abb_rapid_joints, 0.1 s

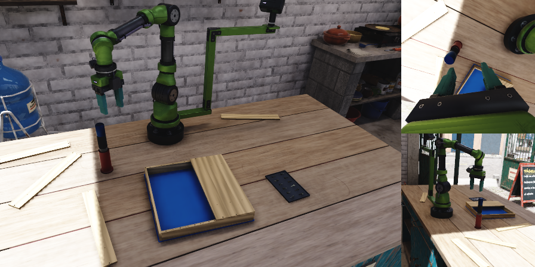R joints 53 -10 -5 114 -26 91 -118, 149 -235 262, 3 2 -100, -54 84 0, 60. Camera 1088 -319 751, -76 35 -55, 39 92 5
MoveAbsJ [53.2,-10.4,-5.4,114.1,-25.8,91.1,-118.3], vmax, fine, tool0;
g_MoveTo 59.6;

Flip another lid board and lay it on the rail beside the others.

MoveAbsJ [56.8,-7.0,-8.3,111.2,-26.2,90.5,-109.5], vmax, fine, tool0;
